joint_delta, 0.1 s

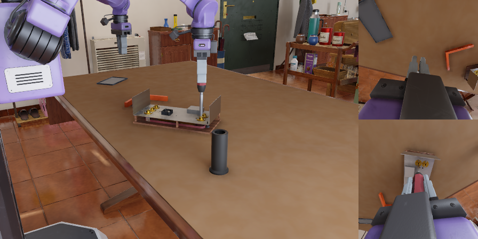R joints 148 -3 0 94 19 -63 50, 534 -228 922, 0 0 -100, -54 -84 0, 28. L joints 158 44 15 108 -28 -79 59, 470 329 943, -1 0 -100, 20 -98 0, 9. Torso joints 662. Base. Camera -7 -1072 1155, 45 82 -35, 88 -48 -2

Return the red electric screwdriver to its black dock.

R501501501502501500500472 L498499501498501499500501 B500500500
